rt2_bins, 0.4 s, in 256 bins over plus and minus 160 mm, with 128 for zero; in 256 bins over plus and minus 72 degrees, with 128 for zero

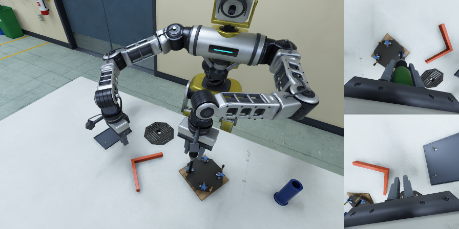R 477 -289 77, 2 17 -98, -48 -86 -16, 10. L 492 -5 157, 1 -1 -100, -17 -99 0, 36. Base. Camera 856 24 658, -70 -21 -68, -32 95 4

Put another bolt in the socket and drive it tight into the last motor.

0 110 108 125 123 132 101 208 128 128 128 128 128 128 194 128 128 128
